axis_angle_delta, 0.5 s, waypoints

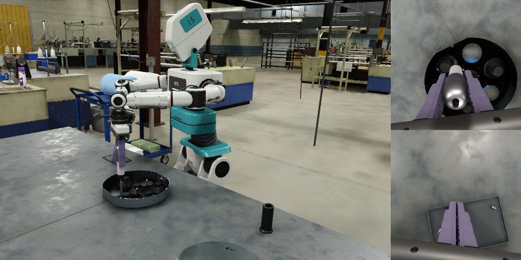R 484 -98 778, 35 -2 -94, -6 -100 0, 2. L 574 340 929, 1 1 -100, -10 -100 -1, 36. Base. Camera 932 1531 1409, -49 -83 -27, -86 50 3

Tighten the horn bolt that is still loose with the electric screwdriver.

right position: 0.0 -0.1 -0.2; rotation: -0.20 0.97 -0.15 0.1; gripper: 0.4
left position: -0.3 -0.1 0.0; rotation: -1.00 0.10 -0.02 0.6; gripper: 0.0
base: 0.0 0.0 0.0
